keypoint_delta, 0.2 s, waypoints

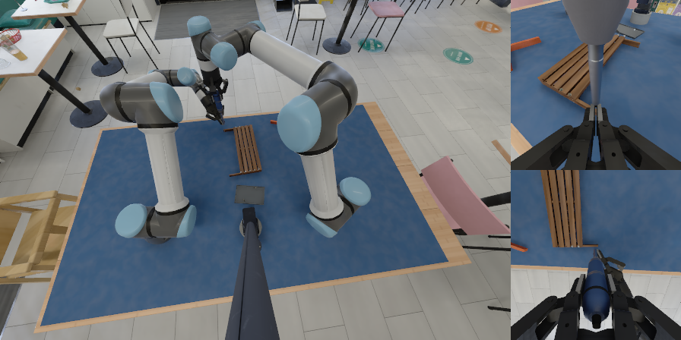R -185 583 670, 0 100 0, -98 0 -18, 30. L -199 775 688, 53 58 -62, -76 0 -65, 2. Camera 843, 0 90 43, 100 0 0

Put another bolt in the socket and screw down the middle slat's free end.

R500500500470501495529501505 L500501501489498489511498507
